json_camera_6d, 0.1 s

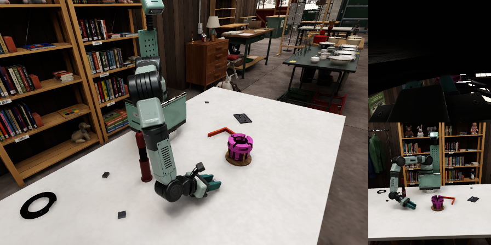R 118 236 803, 76 9 65, -57 -40 72, 35. Camera 628, -3 -87 -50
{"arm": {"position": [0.118, 0.236, 0.803], "rotation": [-0.323, 0.914, 0.246, -0.568, -0.395, 0.722], "gripper": 0.035}}

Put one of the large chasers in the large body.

{"arm": {"position": [0.119, 0.235, 0.803], "rotation": [-0.374, 0.905, 0.203, -0.568, -0.397, 0.721], "gripper": 0.035}}
